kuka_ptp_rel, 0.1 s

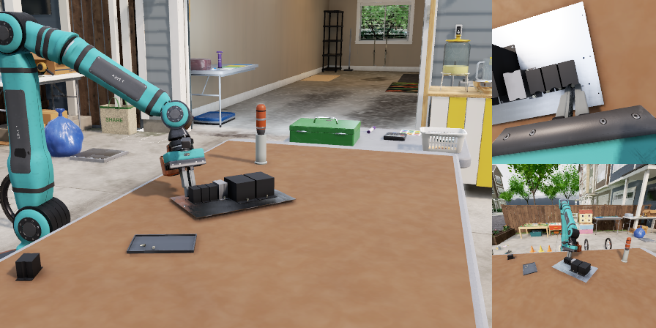R joints -4 -7 127 -22 48 -117, 589 -30 27, 25 -26 -93, -72 -70 0, 6. Camera 1116 -1372 475, -25 94 -25, 97 26 0

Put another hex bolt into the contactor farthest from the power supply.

PTP_REL {A1 0.04, A2 -0.01, A3 0.11, A4 -0.03, A5 -0.10, A6 0.01}
GRIP(0.0)
